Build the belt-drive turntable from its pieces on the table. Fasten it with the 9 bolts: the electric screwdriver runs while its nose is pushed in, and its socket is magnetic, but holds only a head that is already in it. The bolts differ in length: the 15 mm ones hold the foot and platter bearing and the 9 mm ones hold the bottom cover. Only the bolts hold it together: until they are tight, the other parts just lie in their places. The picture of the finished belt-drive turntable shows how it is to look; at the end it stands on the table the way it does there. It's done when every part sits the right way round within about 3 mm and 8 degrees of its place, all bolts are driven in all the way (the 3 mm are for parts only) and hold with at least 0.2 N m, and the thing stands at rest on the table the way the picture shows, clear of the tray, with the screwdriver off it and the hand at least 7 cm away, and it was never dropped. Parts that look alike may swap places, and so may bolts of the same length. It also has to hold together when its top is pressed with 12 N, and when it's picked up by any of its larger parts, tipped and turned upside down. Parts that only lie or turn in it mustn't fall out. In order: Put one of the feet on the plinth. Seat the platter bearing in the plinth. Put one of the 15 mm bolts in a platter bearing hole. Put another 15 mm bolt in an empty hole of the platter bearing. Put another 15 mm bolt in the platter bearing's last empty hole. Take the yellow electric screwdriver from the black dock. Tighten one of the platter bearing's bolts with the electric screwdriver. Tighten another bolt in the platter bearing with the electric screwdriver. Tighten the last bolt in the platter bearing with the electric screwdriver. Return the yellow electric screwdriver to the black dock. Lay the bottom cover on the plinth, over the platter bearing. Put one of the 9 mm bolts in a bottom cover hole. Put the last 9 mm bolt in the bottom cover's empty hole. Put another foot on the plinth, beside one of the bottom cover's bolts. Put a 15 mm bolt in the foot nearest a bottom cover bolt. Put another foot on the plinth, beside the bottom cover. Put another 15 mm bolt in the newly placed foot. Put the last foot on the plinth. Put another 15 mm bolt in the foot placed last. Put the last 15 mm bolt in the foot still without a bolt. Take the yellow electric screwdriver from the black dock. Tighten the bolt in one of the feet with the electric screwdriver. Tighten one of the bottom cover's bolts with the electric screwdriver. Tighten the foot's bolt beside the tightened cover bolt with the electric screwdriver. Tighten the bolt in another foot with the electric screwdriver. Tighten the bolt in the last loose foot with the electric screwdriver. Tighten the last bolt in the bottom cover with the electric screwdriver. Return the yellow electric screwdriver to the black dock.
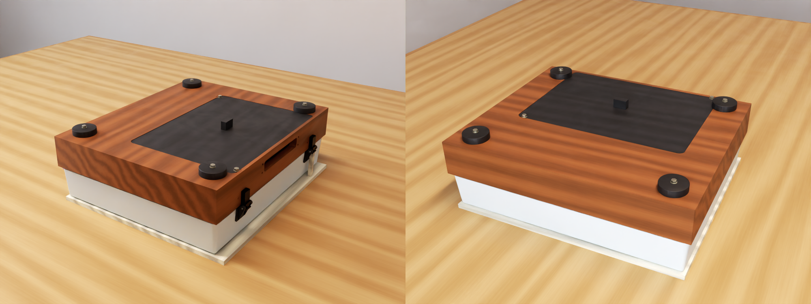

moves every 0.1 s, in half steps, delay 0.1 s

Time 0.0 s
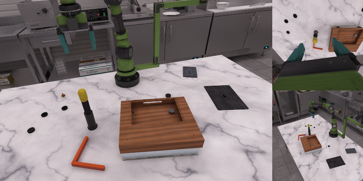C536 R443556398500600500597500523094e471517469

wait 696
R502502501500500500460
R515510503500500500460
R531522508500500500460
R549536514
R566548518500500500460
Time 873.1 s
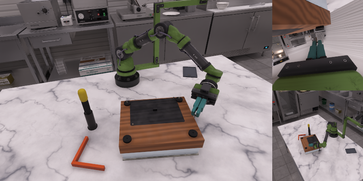C536 R549608354443523421581500442006e531554443

R487522461490500507500
R496524482
R499520494
R500510500500500500500
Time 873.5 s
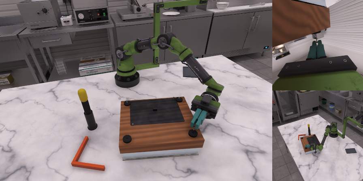C536 R546611345440513421580500440006e533564438

hold
R500500500
hold
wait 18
R500504500
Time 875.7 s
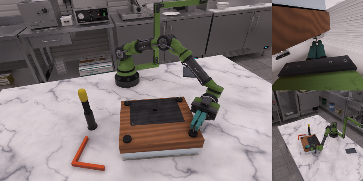C536 R546613345440513421580500440006e534565438

R498506499500500497500
R498506499
R500504500
R500506500
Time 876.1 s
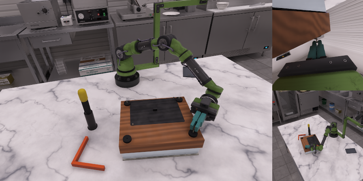C536 R546614345441513421580499440006e533565438

R500504500
R500502500
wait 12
R500502500
R500506500
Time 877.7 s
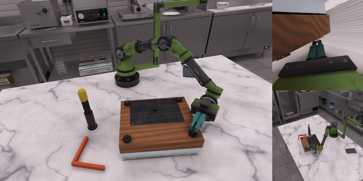C536 R546614345441513421580499440006e534566438

R500510500500500500512
hold
hold
hold
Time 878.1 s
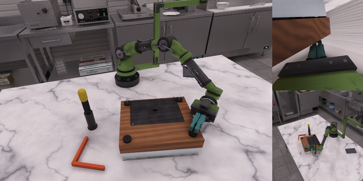C536 R546616345441513421580499440006e534567437

hold
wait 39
R500498500
R500488500502500497500
R499482502508500493500
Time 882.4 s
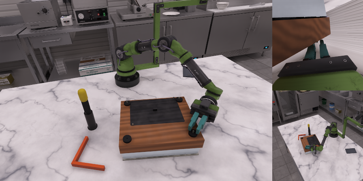C536 R546616345441513421580499440018e534567437

R499482502517500487500
R500488503525500483500
R500492503528500478500
R499496504531500478500e457462484
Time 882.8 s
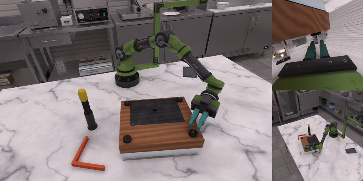C536 R546612345442527423580499440018e530560437

R498500506531500478500
R496502505529500477500
R498504506529500477500
R498506506531500478500
